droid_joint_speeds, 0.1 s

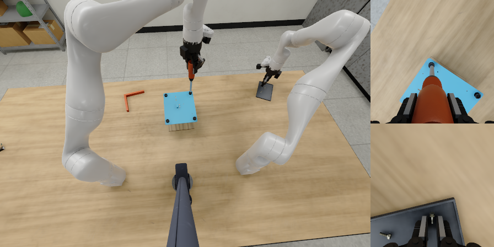R joints -35 56 -16 73 16 53 65, 585 -598 28, 0 0 -100, 75 -66 0, 11. L joints 39 39 -14 51 8 89 4, 467 -84 307, 1 -1 -100, -81 -59 0, 37. Camera -96 -5 807, 47 -4 -88, -8 -100 0

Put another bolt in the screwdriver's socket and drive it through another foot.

[-0.01, 0.00, 0.00, 0.00, 0.00, 0.00, 0.01, 0.88, 0.00, 0.00, 0.00, 0.00, 0.00, 0.00, 0.00, 1.00]
